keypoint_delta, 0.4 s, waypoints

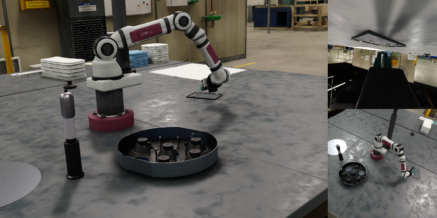R 172 388 1725, -20 40 89, -97 1 -22, 6. Camera 435, -1 27 96, 100 5 0

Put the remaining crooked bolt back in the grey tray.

R502530509500496502500495502
